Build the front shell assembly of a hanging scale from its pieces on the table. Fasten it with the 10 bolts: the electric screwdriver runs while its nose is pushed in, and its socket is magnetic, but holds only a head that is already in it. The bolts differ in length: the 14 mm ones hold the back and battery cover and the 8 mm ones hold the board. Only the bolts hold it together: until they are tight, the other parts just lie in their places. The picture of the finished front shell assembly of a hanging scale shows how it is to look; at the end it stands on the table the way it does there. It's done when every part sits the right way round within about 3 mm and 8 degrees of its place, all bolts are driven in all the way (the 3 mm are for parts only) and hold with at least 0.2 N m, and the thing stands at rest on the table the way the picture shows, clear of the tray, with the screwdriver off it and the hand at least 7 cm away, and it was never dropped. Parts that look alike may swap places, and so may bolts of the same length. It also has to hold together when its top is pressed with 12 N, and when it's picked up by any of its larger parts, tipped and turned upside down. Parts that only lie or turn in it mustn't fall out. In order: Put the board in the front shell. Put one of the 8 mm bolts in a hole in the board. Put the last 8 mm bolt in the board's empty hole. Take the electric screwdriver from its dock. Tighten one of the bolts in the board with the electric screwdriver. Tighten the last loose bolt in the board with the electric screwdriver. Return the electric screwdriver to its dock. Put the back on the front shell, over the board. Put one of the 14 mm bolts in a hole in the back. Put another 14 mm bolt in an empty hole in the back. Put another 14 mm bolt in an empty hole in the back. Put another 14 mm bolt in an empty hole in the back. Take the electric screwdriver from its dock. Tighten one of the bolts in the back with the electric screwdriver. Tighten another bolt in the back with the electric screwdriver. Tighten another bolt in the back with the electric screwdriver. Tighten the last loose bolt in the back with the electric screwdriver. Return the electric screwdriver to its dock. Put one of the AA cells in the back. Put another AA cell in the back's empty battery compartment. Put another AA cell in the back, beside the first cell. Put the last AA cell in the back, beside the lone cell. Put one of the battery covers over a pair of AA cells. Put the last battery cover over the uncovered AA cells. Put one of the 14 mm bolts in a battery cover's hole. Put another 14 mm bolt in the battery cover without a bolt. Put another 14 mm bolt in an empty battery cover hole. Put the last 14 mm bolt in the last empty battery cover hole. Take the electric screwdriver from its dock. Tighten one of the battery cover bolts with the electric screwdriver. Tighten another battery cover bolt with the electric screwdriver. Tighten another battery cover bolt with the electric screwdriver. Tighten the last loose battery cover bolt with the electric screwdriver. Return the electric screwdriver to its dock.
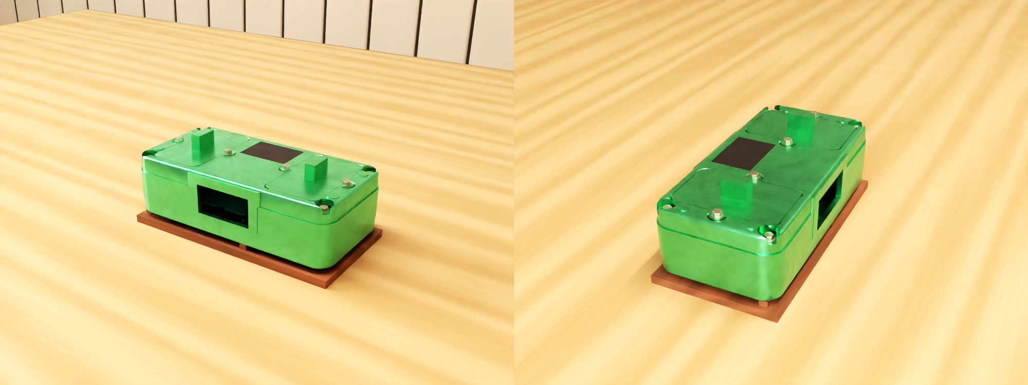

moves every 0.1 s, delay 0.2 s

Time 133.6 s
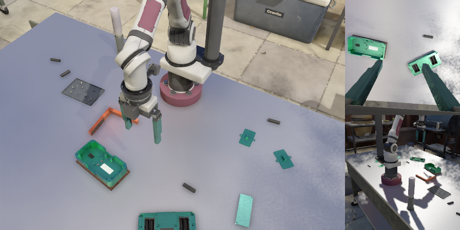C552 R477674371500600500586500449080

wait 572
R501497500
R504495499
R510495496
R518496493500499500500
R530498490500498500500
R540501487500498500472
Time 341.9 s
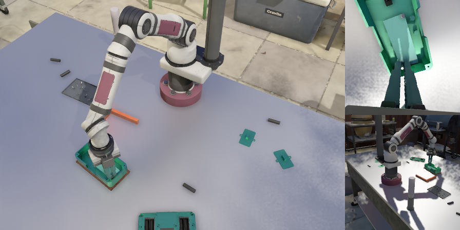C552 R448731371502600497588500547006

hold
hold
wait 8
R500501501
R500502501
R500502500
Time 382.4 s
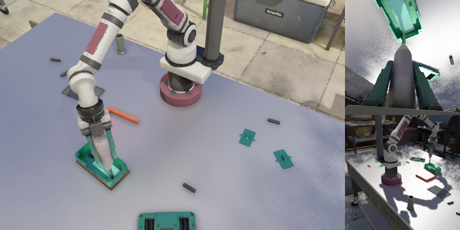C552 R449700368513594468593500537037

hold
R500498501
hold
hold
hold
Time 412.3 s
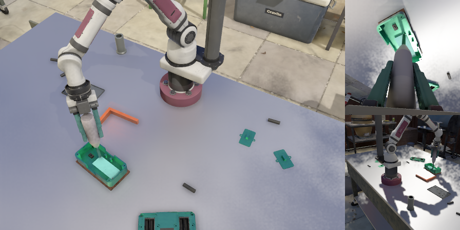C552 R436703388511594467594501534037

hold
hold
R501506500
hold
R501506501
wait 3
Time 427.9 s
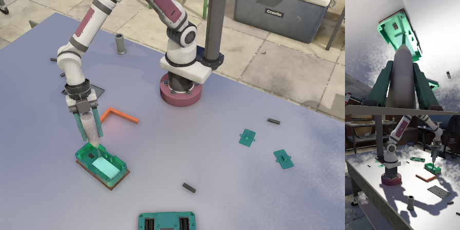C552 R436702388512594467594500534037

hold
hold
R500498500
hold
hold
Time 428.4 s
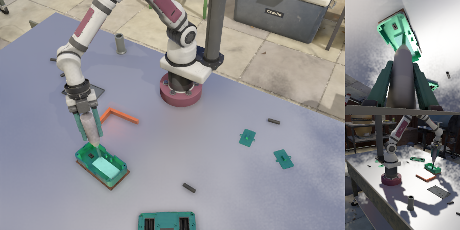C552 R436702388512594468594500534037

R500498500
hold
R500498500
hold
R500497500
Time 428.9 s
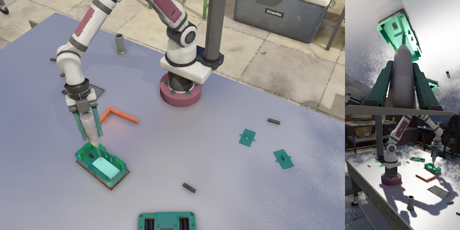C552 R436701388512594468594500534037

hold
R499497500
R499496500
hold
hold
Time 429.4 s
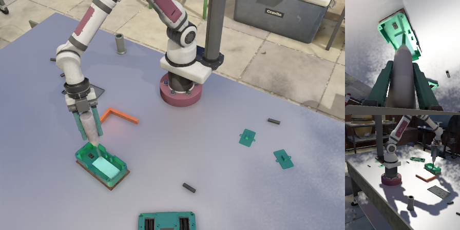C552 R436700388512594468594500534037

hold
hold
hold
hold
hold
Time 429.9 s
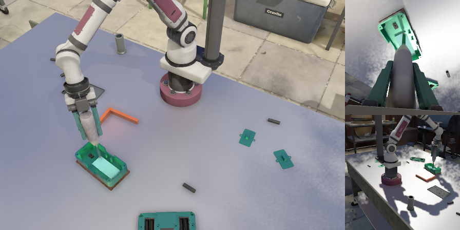C552 R436700388512594468594500534037

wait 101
R498499499501501499500
R497499497501502499500
R497499496502503499500
R496498495503504498500
R495498495504506497500
R494499494504507497500
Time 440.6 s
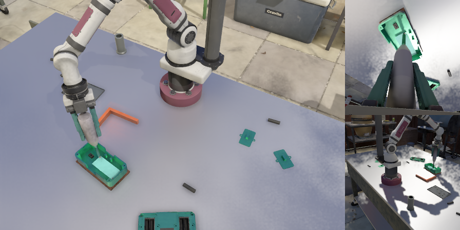C552 R435700387512595470595497531037

R494500493505507497500
R494500493506508497500
R494500493506509497500
R493501493506509496500
R493502493507509496500
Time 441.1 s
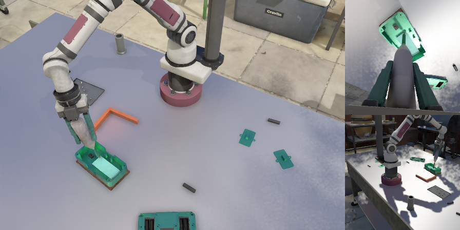C552 R431700383515596478598489517037

R493503492507509497500
R494503493507509497500
R494503494507509497500
R494503494507508498500
R495504495507508498500
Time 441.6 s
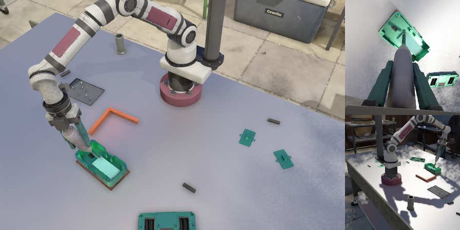C552 R428702380519598489598481498037

R496503496506507498500
R497502496505506499500
R497502497505505499500
R498501499504504499500
R499500499502502499500
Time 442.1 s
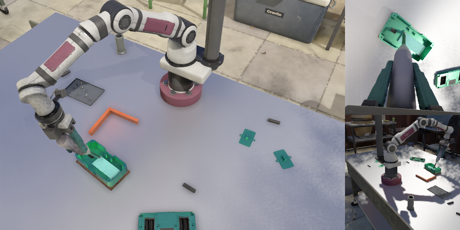C552 R426704377521598498596479482037

R500499500501501500500
R500499500
R500499500501500500500
hold
hold
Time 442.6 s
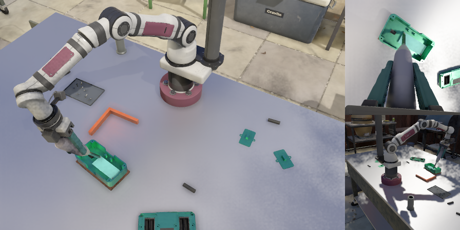C552 R425705377522598501595479479037

hold
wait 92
R501501501
hold
R501501501
hold
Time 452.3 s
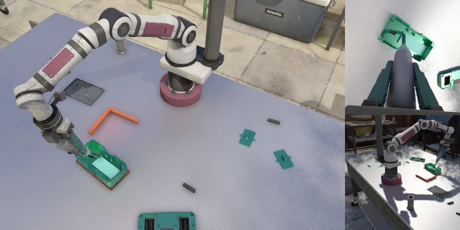C552 R426705377522598501595479479037

R500500500
hold
R500500500
R501500501
R501500501
hold
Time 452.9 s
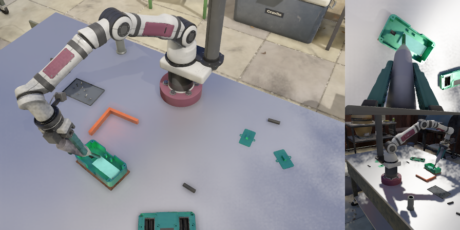C552 R426706377522598501595479479037

hold
R500499500
hold
hold
hold
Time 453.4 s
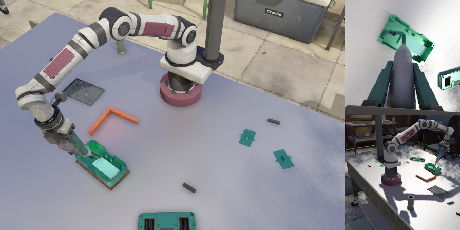C552 R426706377522598501595479479037

hold
hold
hold
hold
hold
R500499500
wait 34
R500498501
hold
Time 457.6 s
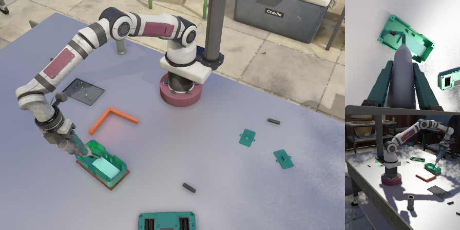C552 R426707377522598501595479479037

R501497502499500500500
R501497502499500501500
R502496503499500501500
R502496503498500501500
R503496504497500502500
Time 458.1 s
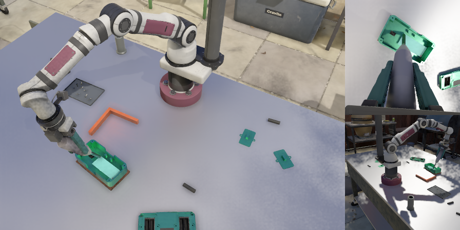C552 R426706378521598499596480479037

R503497505497501502500
R503497505497501502500
R504496505497500502500
R504496505497500502500
R504496505497500502500
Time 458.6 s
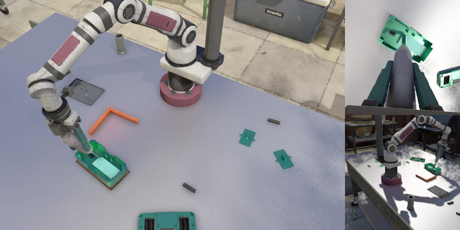C552 R428705380516598492596483480037

R503496505497500502500
R504496505497500502500
R503497505497500502500
R503498505497500502500
R503498504497500502500
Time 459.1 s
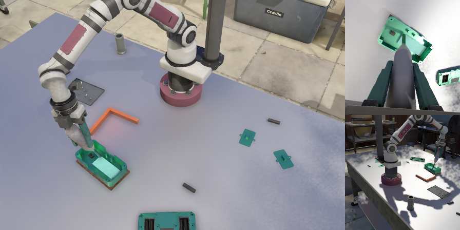C552 R429703383510598484597487481037

R502498503498500501500
R501498502499500501500
hold
R500498500
R500498500500500500500
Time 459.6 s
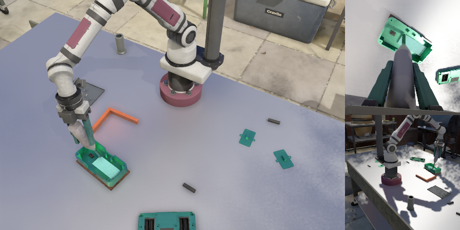C552 R430703384507598480598489481037

hold
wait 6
R500499500
R500499500499500500500
hold
hold
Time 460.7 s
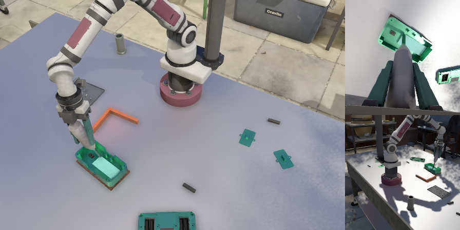C552 R430703384507598479598489481037

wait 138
R500499501
hold
R500499501
hold
R500500500
hold
R501500501
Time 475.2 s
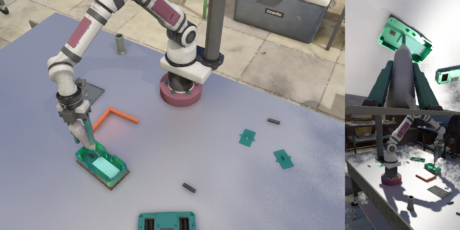C552 R430703384507598479598489481037

hold
hold
R500500500
hold
hold
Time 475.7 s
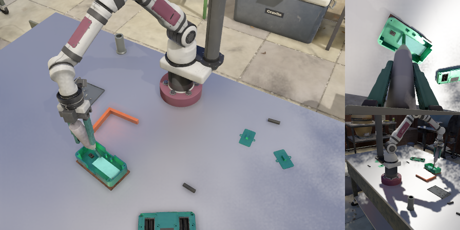C552 R431703384507597479598489481037

hold
hold
hold
hold
hold
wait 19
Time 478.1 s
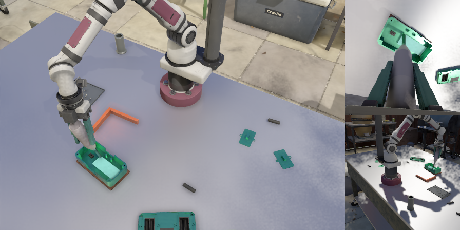C552 R431703384507598479598489481037

hold
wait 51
R501500501
R502499502500500501500
R503499503499500501500
R504499503499500501500
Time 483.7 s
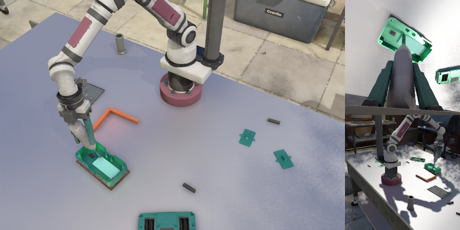C552 R431703385506597478598490481037

R505499504499500502500
R505499505498500502500
R505499505498499502500
R505499505498499503500
R505499504498500503500
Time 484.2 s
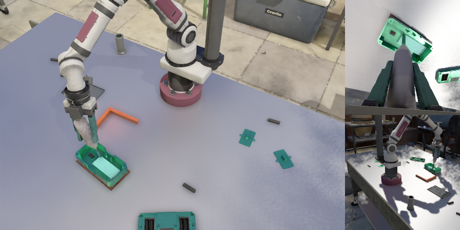C552 R433703386500596473598495482037

R504499504498500502500
R503500504498500502500
R502500503498500502500
hold
R500500500500500501500
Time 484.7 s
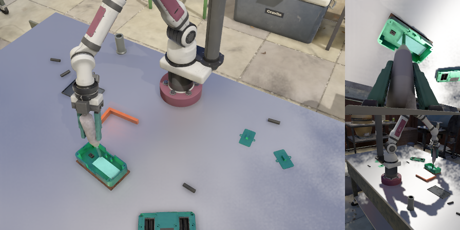C552 R435702388495594467598499482037

hold
hold
hold
hold
hold
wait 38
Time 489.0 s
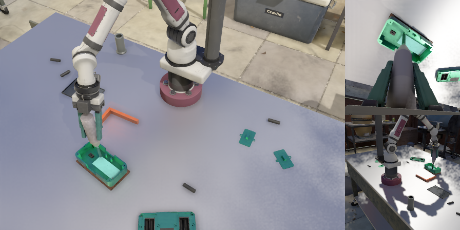C552 R435702388494594467598500482037

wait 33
R500501500
hold
R500503500
hold
R500503500
hold
R499503500
hold
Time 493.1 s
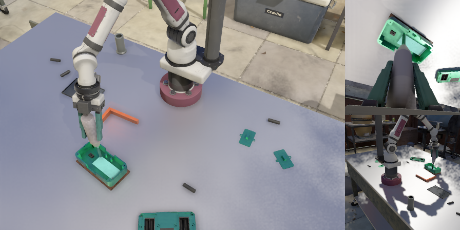C552 R435703388494594467598500482037

hold
R500503500
hold
R500503500
hold
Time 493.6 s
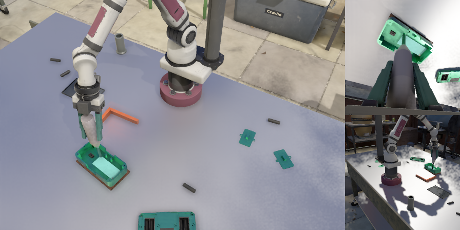C552 R435703388494594467598500482037

R500503500
hold
R500504500
hold
hold
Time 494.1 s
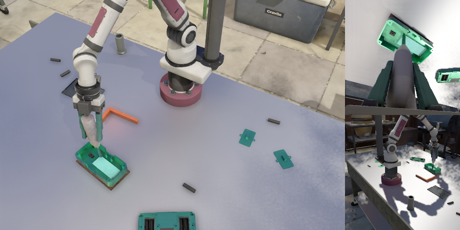C552 R435704388494594467598500482037

hold
hold
hold
hold
hold
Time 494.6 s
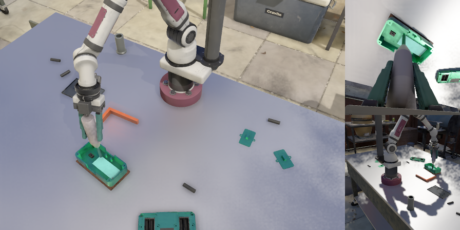C552 R435704388494594467598500482037

hold
hold
hold
R500503500
hold
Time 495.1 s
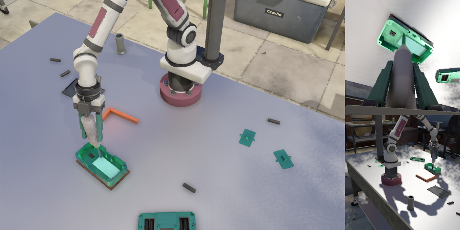C552 R435704388494594467598500482037

hold
R499503500
hold
R500503500
hold
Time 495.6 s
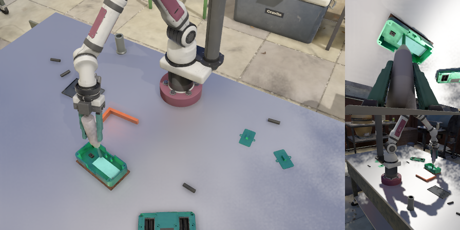C552 R435704388494594467598500482037

hold
hold
hold
hold
hold
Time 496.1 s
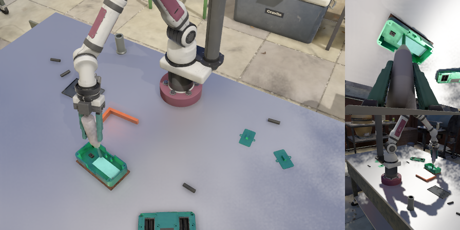C552 R435704388494594467598500482037

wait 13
R500502500
R500500500
R500499500
R500499500
R500499499
R500500498
R500500496501500501500
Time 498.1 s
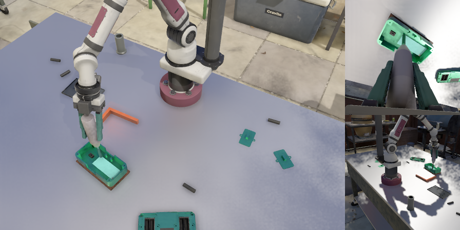C552 R435703388494594467598500482037

R500501495502500501500
R501501492503500501500
R501501491504500501500
R501502489504499501500
R501502488504500501500
